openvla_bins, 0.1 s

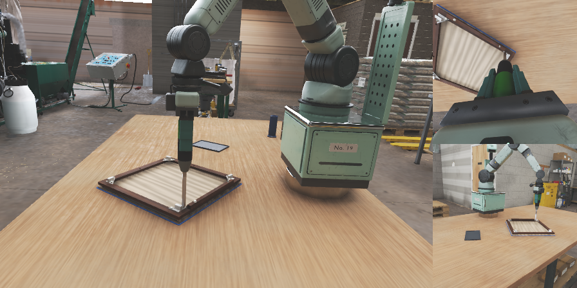R -72 -2 696, -5 96 29, 12 30 -95, 35. Camera 396, 5 -96 -29

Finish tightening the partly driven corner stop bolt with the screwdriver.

128 129 128 128 128 128 68
